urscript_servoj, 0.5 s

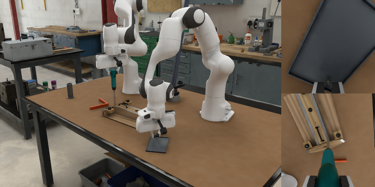R joints 32 -14 1 145 3 47 -44, 432 -117 268, 1 4 -100, 97 -26 0, 34. L joints 34 26 -21 141 34 17 -133, 514 300 29, 0 0 -100, 90 -44 0, 12. Camera 1456 1135 686, -67 -67 -33, -70 71 -1
servoj([0.5596, -0.2392, 0.0107, 2.5220, 0.0456, 0.8288, -0.7711]) # right
rq_move(146) # right
servoj([0.6010, 0.4551, -0.3674, 2.4681, 0.5892, 0.2896, -2.3241]) # left
rq_move(218) # left

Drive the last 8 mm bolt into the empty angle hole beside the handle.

servoj([0.5600, -0.2404, 0.0112, 2.5262, 0.0463, 0.8258, -0.7708]) # right
rq_move(254) # right
servoj([0.5603, 0.4911, -0.3302, 2.4470, 0.6068, 0.2721, -2.3659]) # left
